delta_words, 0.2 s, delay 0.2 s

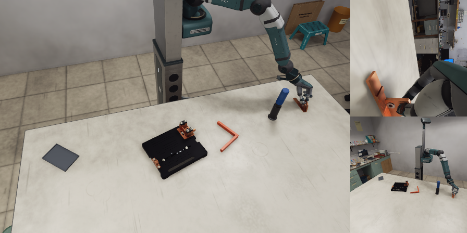R 727 1007 962, 13 76 -64, 98 -1 19, 0, tips 15 39 124, 16 53 125, 7 44 64. Base. Camera 1047, 0 76 65, 100 0 0

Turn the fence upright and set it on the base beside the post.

R right 1 up 36 near 1 open 1t502511496i502489496m500501499
